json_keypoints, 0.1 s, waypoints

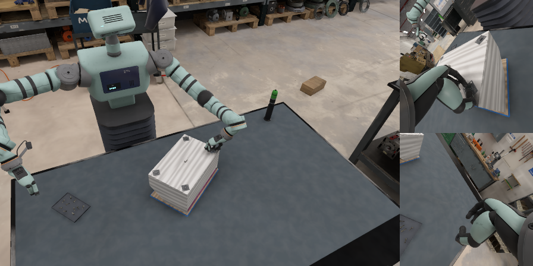R 540 -444 272, 0 0 -100, 94 34 0, 12, tips 14 23 91, 14 57 91, 6 37 62. L 533 315 160, 0 0 -100, 16 99 0, 5, tips 15 -27 90, 16 -51 91, 6 -38 53. Base. Camera 1308 -183 1151, -64 34 -69, 43 90 5
{"right": {"points": [540.6, -443.7, 392.3, 525.5, -449.3, 272.4, 555.2, -438.6, 272.3], "thumb": [14.2, 22.6, 90.6], "index": [14.4, 57.0, 91.3], "middle": [5.6, 36.5, 62.2]}, "left": {"points": [532.8, 314.9, 280.1, 534.7, 327.5, 160.1, 530.7, 303.0, 160.1], "thumb": [15.3, -27.2, 90.3], "index": [15.6, -51.4, 90.8], "middle": [5.6, -37.6, 52.9]}, "base": [0.0, 0.0, 0.000]}

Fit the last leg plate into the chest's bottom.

{"right": {"points": [541.3, -443.8, 392.0, 525.9, -449.8, 272.1, 555.0, -439.0, 271.8], "thumb": [14.2, 23.2, 90.6], "index": [14.3, 56.6, 91.2], "middle": [5.6, 36.6, 62.4]}, "left": {"points": [532.4, 316.6, 280.4, 534.1, 326.9, 160.4, 530.4, 307.2, 160.4], "thumb": [14.7, -30.7, 88.7], "index": [16.1, -47.3, 89.0], "middle": [5.6, -37.4, 53.1]}, "base": [-0.1, 0.3, 0.000]}
